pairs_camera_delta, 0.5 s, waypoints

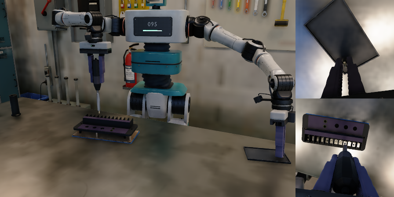R -224 -83 1135, 0 96 29, -97 -7 24, 33. L 486 201 938, 4 99 14, 61 -13 78, 11. Base. Camera 495, 0 -96 -29

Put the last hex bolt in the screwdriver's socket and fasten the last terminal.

R: position x=+0 y=-2 z=+0 rotation rx=-0.1 ry=+0.0 rz=+0.0 grip=-33 | L: position x=-4 y=+5 z=+7 rotation rx=+0.1 ry=+0.0 rz=+0.2 grip=-10 | base forward=+0 left=+0 turn_left=+0.0
